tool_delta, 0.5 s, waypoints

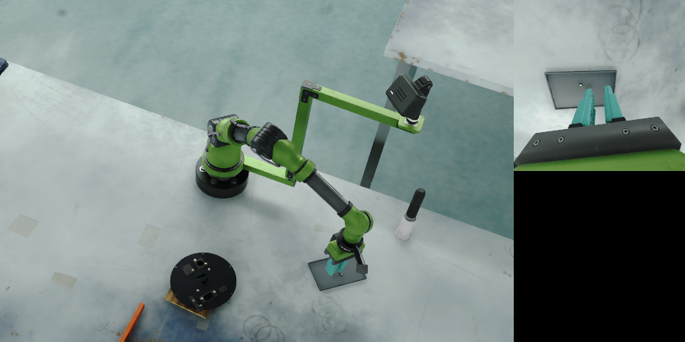R 353 1557 1024, -12 99 0, -86 -10 -50, 20. Camera 2383, 6 75 66, 100 -9 0

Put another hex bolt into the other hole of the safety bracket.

R514465529511505481497
